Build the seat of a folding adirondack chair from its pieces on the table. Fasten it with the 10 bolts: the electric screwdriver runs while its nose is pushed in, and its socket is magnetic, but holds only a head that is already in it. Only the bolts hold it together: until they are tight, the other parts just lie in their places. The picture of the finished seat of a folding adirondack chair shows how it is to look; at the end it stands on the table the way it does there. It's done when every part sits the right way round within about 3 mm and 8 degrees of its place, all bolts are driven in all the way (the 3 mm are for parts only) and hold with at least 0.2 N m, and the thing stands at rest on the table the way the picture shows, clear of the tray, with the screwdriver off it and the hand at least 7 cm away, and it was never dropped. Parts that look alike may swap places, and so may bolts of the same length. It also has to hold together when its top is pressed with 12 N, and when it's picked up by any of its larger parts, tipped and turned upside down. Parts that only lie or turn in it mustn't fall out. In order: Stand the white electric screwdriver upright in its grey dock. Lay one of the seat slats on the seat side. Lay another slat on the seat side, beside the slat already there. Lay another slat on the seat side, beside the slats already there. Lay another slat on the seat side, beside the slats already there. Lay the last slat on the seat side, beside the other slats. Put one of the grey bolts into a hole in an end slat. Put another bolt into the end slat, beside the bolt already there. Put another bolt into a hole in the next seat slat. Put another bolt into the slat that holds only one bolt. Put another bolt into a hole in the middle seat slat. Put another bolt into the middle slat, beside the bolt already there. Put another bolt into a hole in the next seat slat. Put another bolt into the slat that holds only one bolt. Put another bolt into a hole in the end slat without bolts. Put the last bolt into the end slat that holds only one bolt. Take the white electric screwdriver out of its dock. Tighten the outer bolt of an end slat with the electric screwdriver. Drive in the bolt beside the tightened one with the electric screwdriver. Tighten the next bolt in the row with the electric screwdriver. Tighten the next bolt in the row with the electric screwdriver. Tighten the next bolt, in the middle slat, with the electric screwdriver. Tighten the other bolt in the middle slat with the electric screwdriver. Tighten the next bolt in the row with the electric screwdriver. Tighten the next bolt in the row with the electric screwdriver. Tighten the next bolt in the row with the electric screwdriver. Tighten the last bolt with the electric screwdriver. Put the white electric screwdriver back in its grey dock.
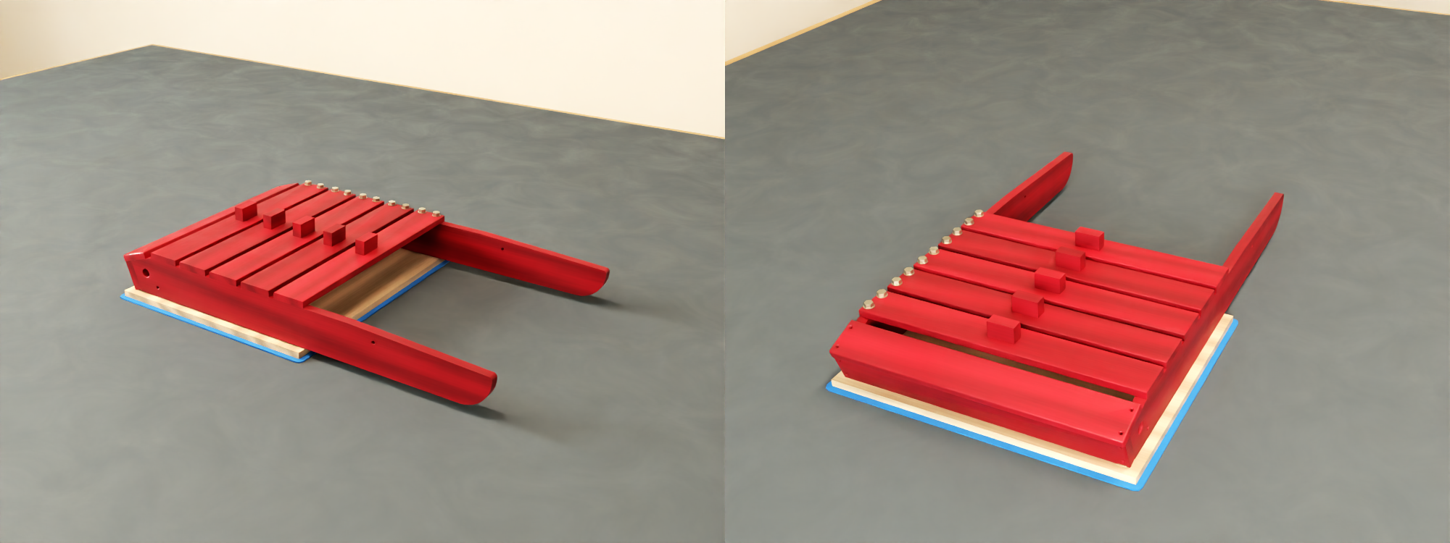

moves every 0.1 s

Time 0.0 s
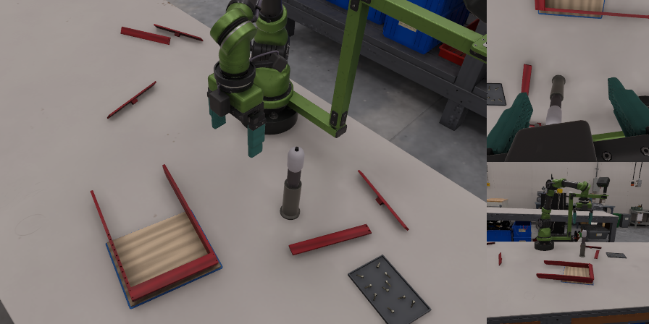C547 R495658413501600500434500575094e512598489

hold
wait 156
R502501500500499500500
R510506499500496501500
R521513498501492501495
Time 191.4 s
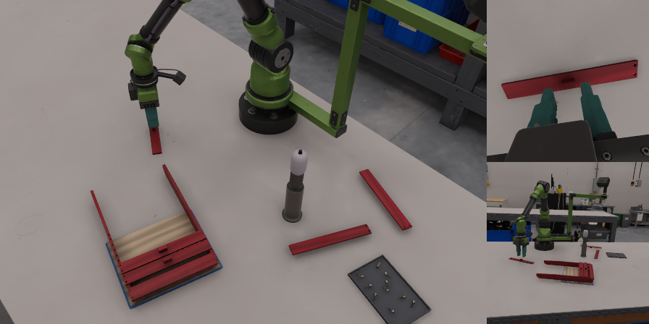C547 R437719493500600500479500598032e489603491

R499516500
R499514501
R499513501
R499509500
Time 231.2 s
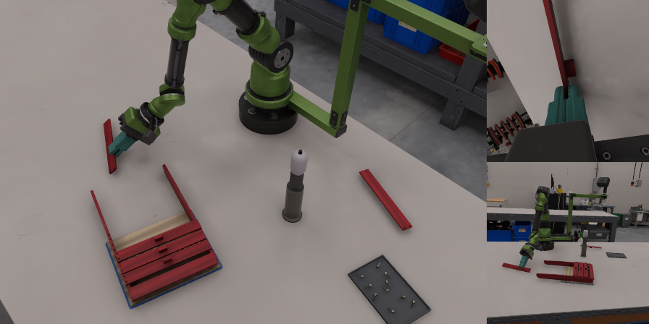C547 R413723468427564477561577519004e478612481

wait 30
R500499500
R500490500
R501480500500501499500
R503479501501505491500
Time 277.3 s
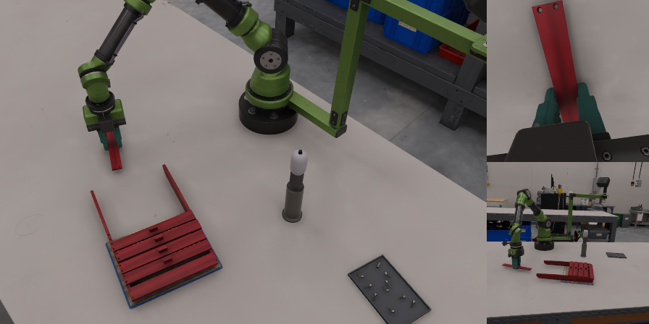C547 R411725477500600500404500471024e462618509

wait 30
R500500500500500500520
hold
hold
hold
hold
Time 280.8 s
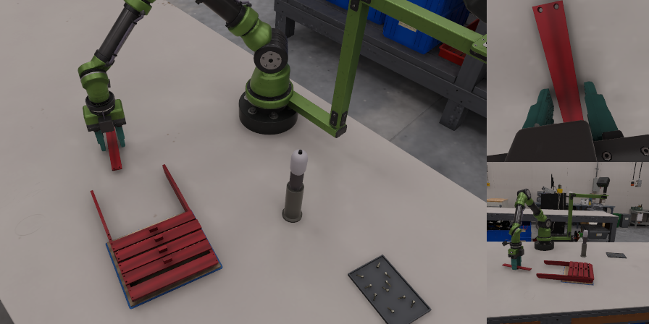C547 R411725477500600500404500471044e462618509

hold
R500499500
R500494500
R500489500
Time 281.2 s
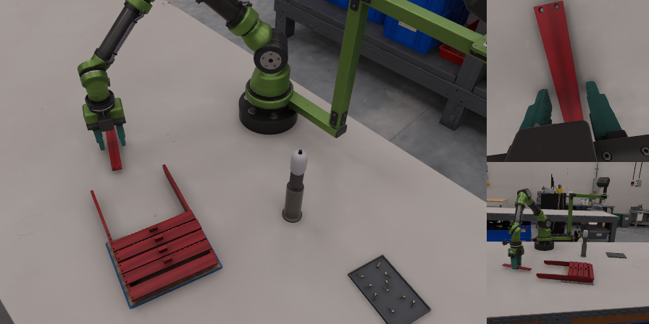C547 R411724477500600500404500471044e462618509

R500482501
R499478504500500500505
R496476514
R494477524500500499506
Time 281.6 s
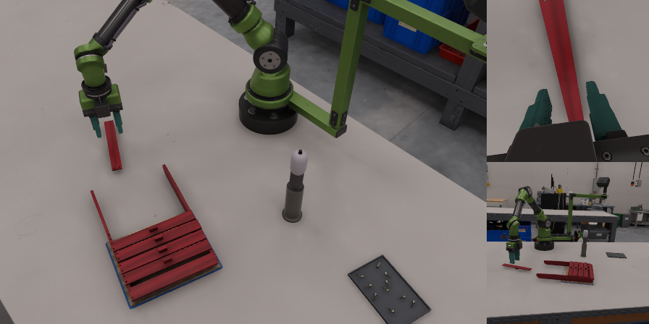C547 R410714481500600500404500471044e466614511

R493481526
R493486522500500500500
R495492513
hold
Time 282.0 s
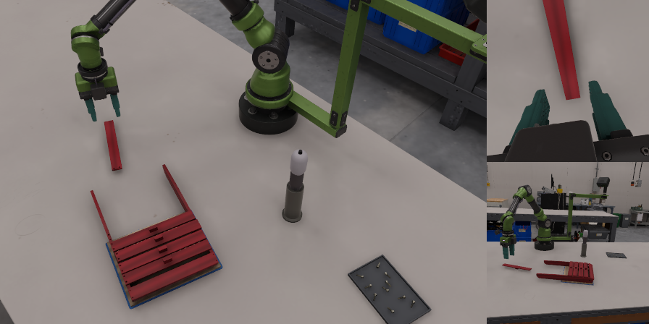C547 R408709489500600500404500471050e469612515

hold
hold
R500500500
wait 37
R499500500500500500497
R489500497498500506500
R475500493495500514488
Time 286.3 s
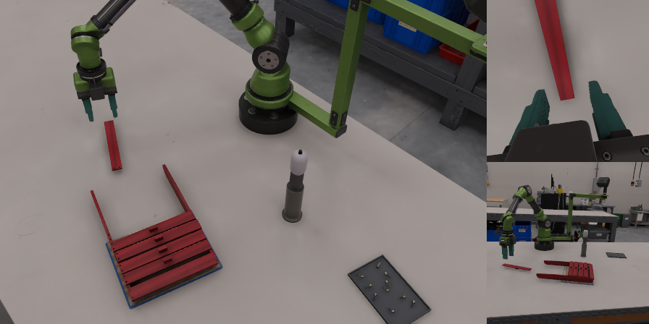C547 R404709488494600498405493471050e469612515

R471501490493500522500
R475502491492500528482
R490503495492500528500
R507503499493500523500
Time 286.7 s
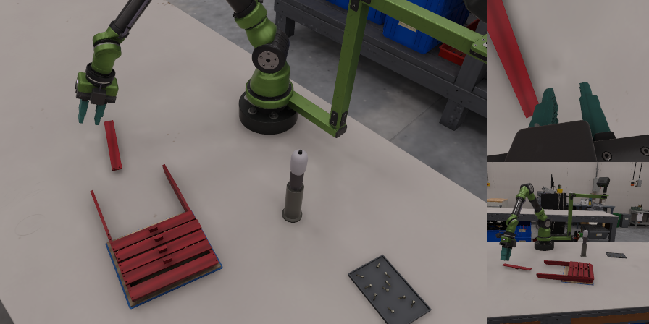C547 R397710485458590488414456473030e474608515

R518504500493500519500
R525504500493500517500e523487469
R534504502494500518500
R536505506495500518497
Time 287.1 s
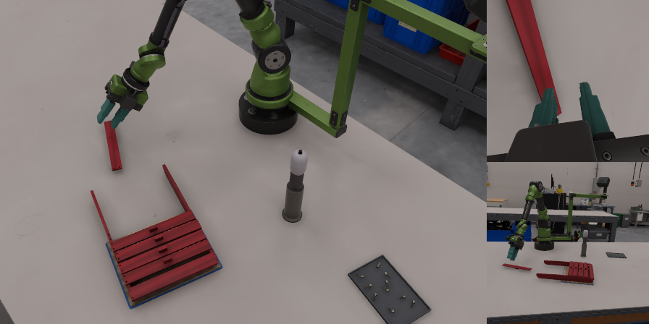C547 R410712486435574480429433479030e484603503

R528512505496500515507e493505490
R515518502497500511490
R499518499
R489516496
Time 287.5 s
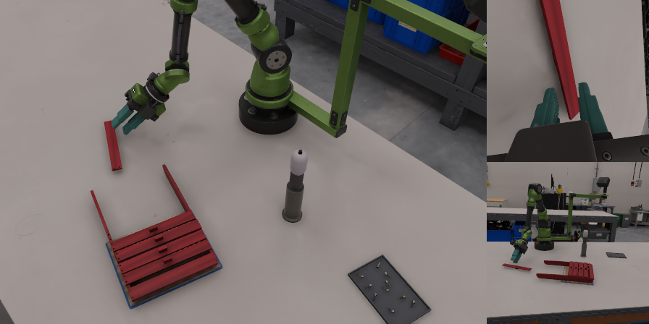C547 R414719487426564478439423482027e477607499

R486512496
R489508496500500500494
R491505497
R493503497500500500495
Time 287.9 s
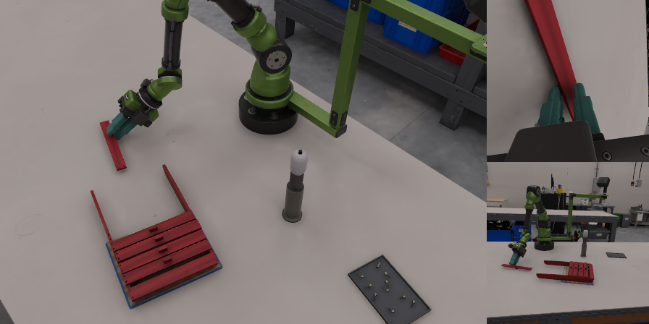C547 R409723485426564478439423481012e472610497

R494502498
R495501498
hold
R499500500500500500488
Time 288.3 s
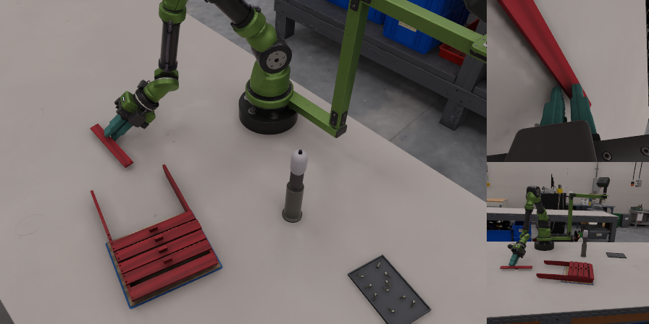C547 R407723485427564478439423481006e471611497

hold
hold
hold
hold
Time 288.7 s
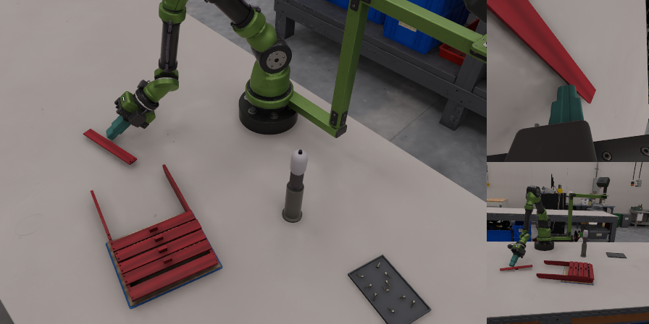C547 R407723485427564478439423481000e471611497

hold
hold
hold
hold
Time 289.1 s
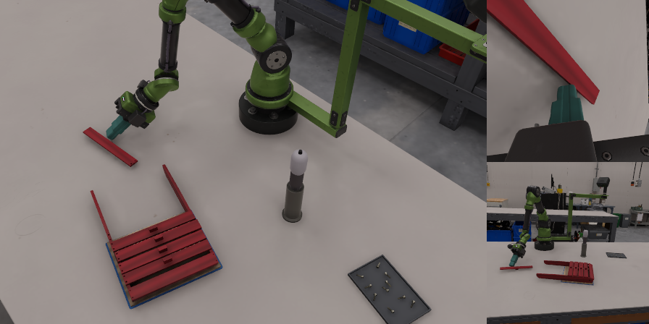C547 R407723485427564478438423481000e471611497

hold
hold
hold
hold
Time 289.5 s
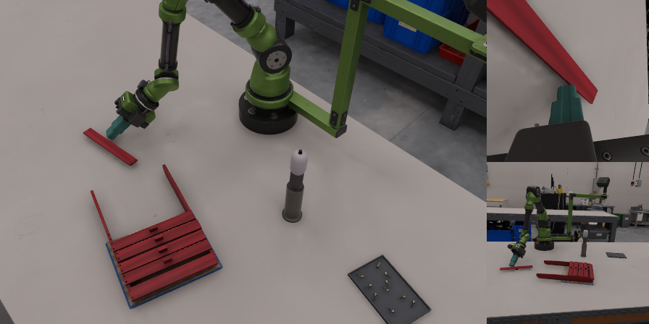C547 R407723485427564478439423481000e471611497

hold
hold
hold
hold
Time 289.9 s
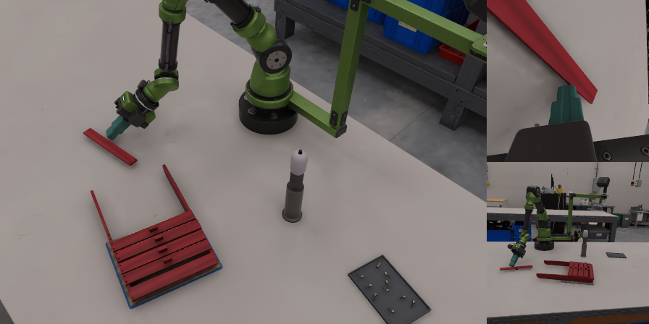C547 R407723485427564478439423481000e471611497

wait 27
R500500500500500500540
R500500500500500500540
R500500500500500500540
R500500500500500500540
R500500500500500500540
R500500500500500500535
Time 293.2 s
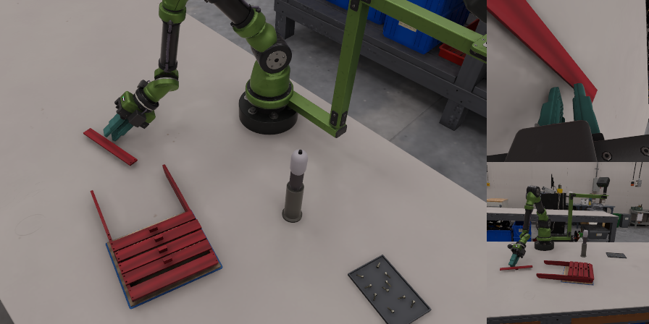C547 R407723485426564478439423481023e471611497

hold
hold
hold
hold
R508507502
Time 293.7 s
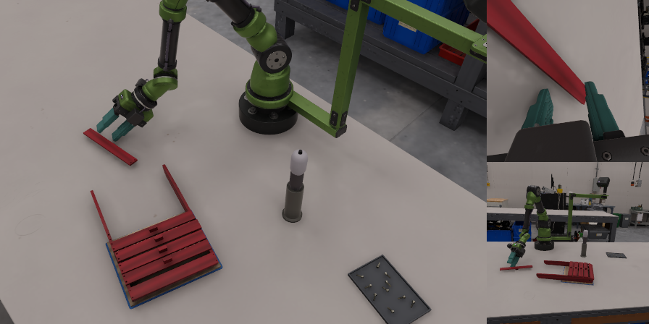C547 R406721484425562478441422482041e472611497

R514501503
R518496504
R517490504
R514487504
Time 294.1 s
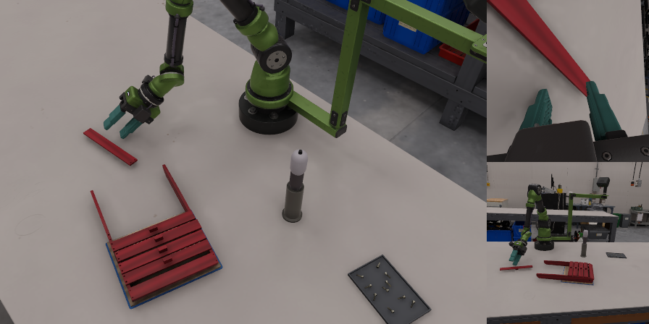C547 R412719486426564478439423482044e476607498

R512488504
R509491503
R505495502
hold
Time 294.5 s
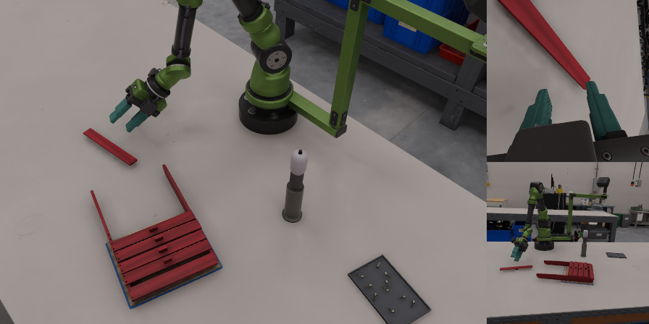C547 R416715487427564478439423482044e482604500

hold
hold
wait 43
R499500501500498500504
R495499504500492500500
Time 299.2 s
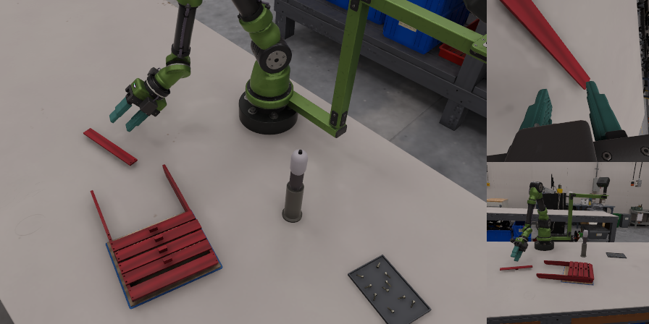C547 R415715487427564476439423480044e482604500

R491498508500486500500
R488497512500481500500e491503529
R487497513500477500506
R487497514500476500500
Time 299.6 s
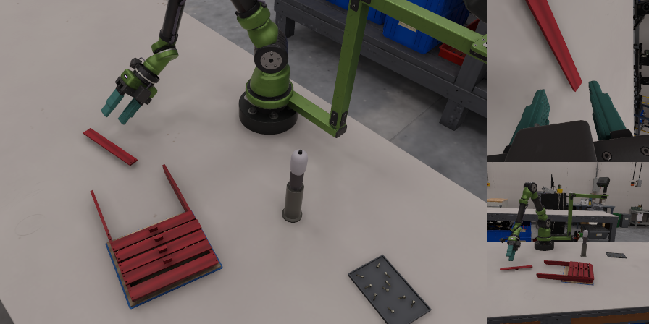C547 R410713492437564456448423463050e478605511

R488498512500476500500
R491498510500480500500
R494499507500486500500
R497500503500493500500
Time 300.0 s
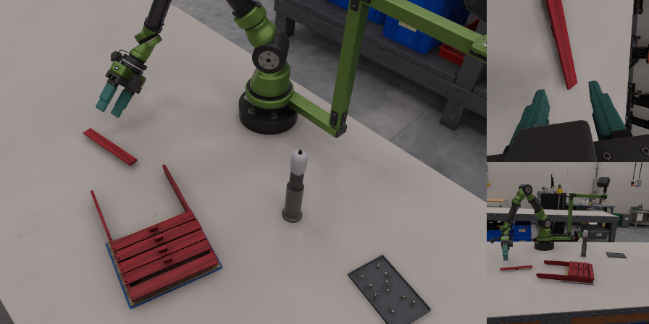C547 R406713496450564442459423451050e473609518

hold
hold
hold
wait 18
R500502495500500500489
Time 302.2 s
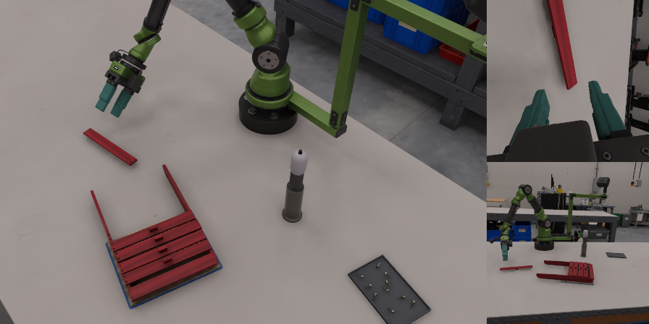C547 R406713496450564441459423451050e473609518

R500507486
R500511479500500499478
R500513477
R499513478501500500488
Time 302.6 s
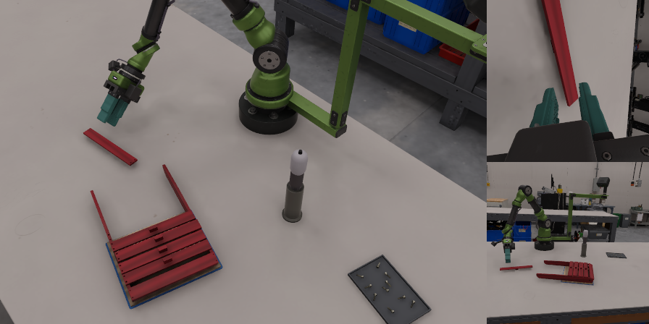C547 R406717489451564441458423451028e470611516

R498513481
R496511485
R495509488
R495506492500500500496
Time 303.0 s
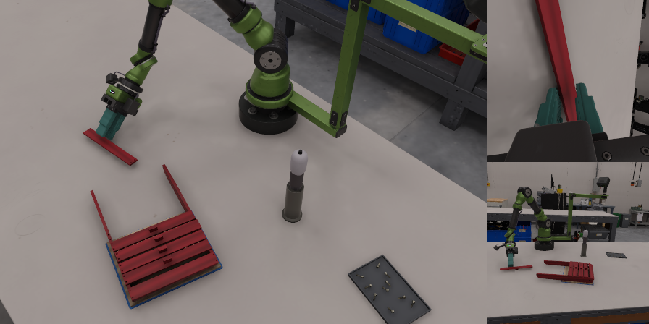C547 R404722482451565442459424450021e466614513

R497504495
R497502496
R497500497
R498500497500500500495
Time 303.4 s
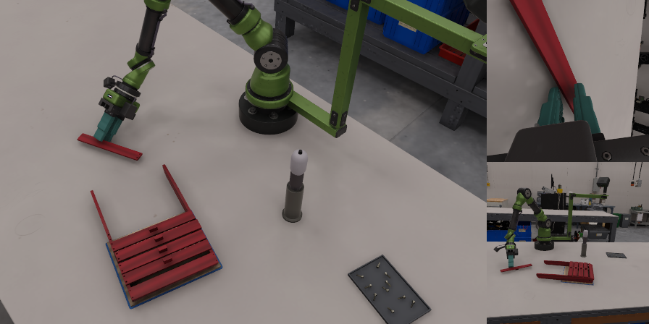C547 R403723480451565442459424450017e464615512

R498500497
hold
hold
hold
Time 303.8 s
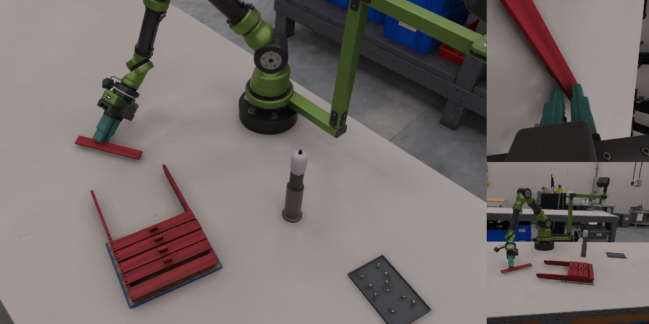C547 R402723479451565442459424450012e464615512

R500500500500500500488
hold
hold
hold
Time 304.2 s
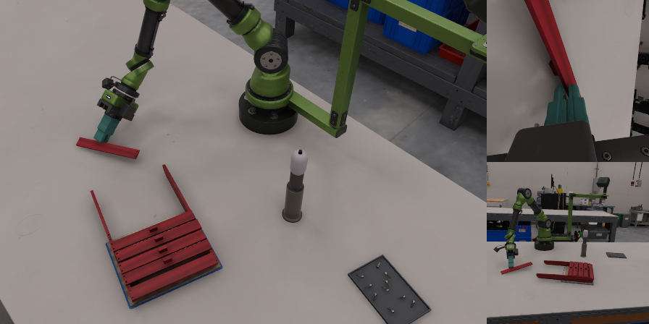C547 R402723479451564441459423450005e464615512

hold
hold
hold
hold
hold
hold
hold
hold
hold
hold
hold
hold
hold
R500501500
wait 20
R501493501
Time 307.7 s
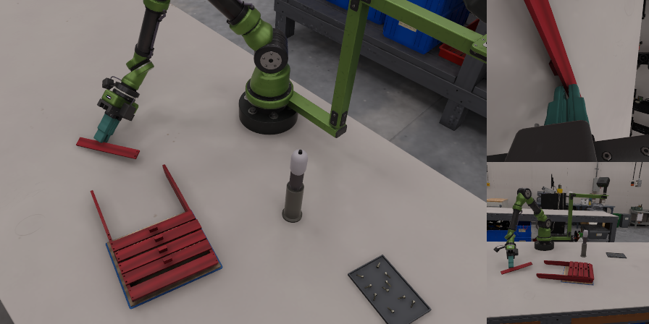C547 R402723479451564442459423450005e464615512

R503482501
R503478502504507499500
R502480504511518497500
R504485505515525494500
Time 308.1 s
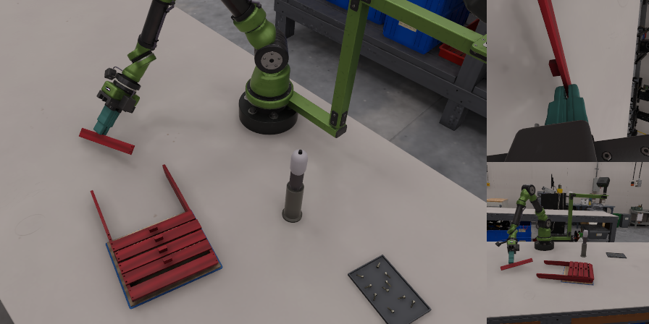C547 R403715480446569453451428450004e474608508

R507488507517527492500
R510491507516528489500
R511493507515528486500
R512495506513528483500
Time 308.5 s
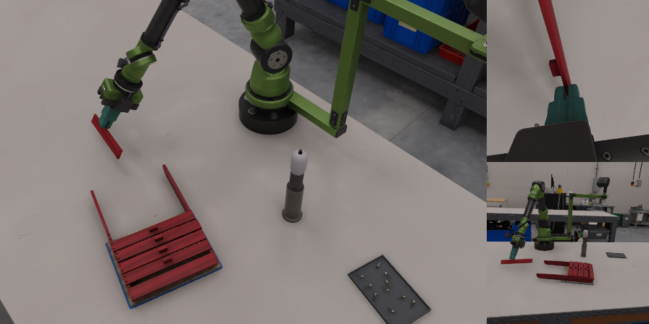C547 R407711483447585494423449462004e486602498

R513496505511527481500
R515498503508526478500
R516499502505526476500
R517501500502525475500
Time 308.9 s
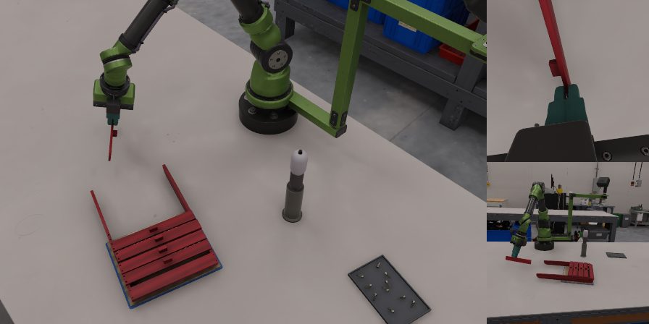C547 R414709484480596520402481493004e481605495

R518502498498523474500
R518502497495522473500
R517503497492521473500
R516504496489520474500
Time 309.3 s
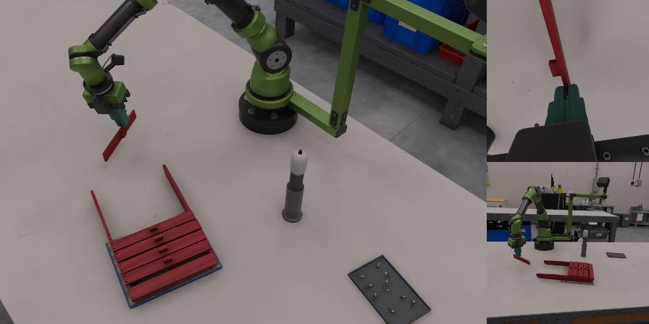C547 R421710483524596513405520525004e469613496

R515505495487519474500
R514506494484518475500
R513507493482517476500
R512508493481516478500
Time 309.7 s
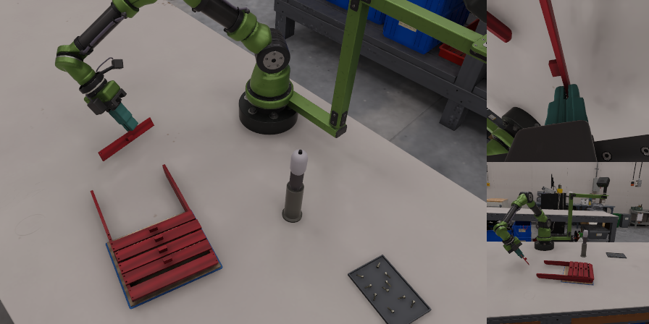C547 R427712480557580481429560538004e457623503

R511510494481515479500
R508512496485511485500
R504515498492506493500
R503517499497502498500
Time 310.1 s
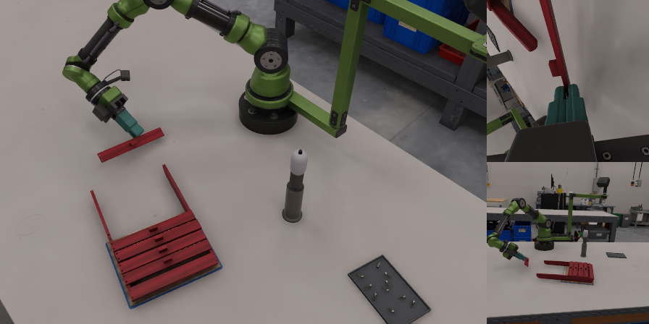C547 R430718478567559455451581532004e450633511

R502518500
R501514500
hold
hold
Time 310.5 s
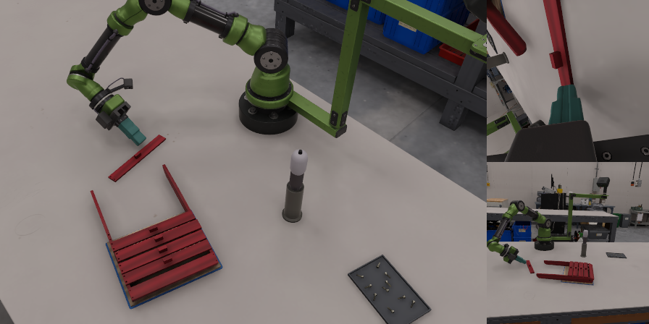C547 R431723478567558455451581532000e448636512

hold
R500500500
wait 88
R499495501500500500514
R498485502500500500509
